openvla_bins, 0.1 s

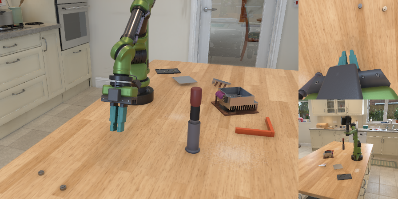R -95 82 833, -8 100 5, -94 -9 32, 12. Camera 485, 0 -93 -36

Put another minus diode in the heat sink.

115 135 115 125 135 132 33
